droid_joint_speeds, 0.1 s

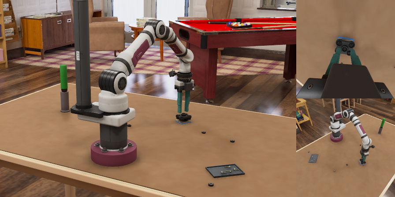R joints 8 52 75 -15 61 93, 492 -64 58, 0 1 -100, -88 47 1, 29. Camera -1351 -843 701, 85 44 -28, 46 -89 1

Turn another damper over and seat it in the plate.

[0.10, -0.36, 0.51, 0.63, -0.12, -0.76, 0.61]
